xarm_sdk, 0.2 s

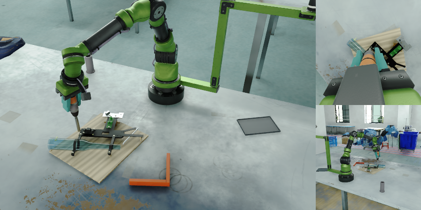R 427 -181 178, -10 -30 -95, -96 28 1, 35. Camera 1054 430 787, -73 -33 -60, -41 91 0
arm.set_servo_cartesian([426.6, -181.1, 178.5, 179.5, -18.5, -106.2])
arm.set_gripper_position(318)

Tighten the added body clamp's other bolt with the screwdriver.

arm.set_servo_cartesian([450.9, -173.4, 185.3, 179.7, -18.4, -100.3])
arm.set_gripper_position(228)
